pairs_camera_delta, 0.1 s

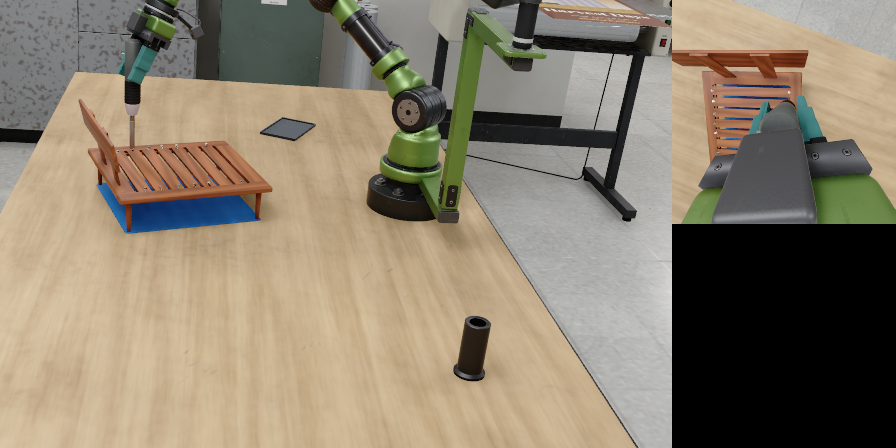R -408 -300 1851, -44 89 10, -59 -38 71, 37. Camera 748, 10 -91 -40

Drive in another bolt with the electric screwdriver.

position x=-1 y=+4 z=+1 rotation rx=+0.0 ry=+0.0 rz=-0.1 grip=-10
